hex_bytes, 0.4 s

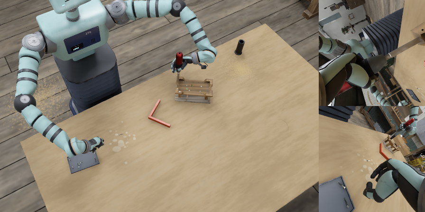R -306 1415 610, 8 100 -3, 71 -3 70, 5, tips 14 27 90, 15 52 92, 5 36 62. L 75 1287 999, -65 39 -66, 72 2 -69, 0, tips 12 -34 102, 17 -39 103, 4 -34 101. Base. Camera 1492, 0 86 52, 100 0 0

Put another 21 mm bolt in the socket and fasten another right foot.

7516528B386E873B5BF008008008008008008008008008007FF80080D800800800FFF800800800800800800800800800800800800
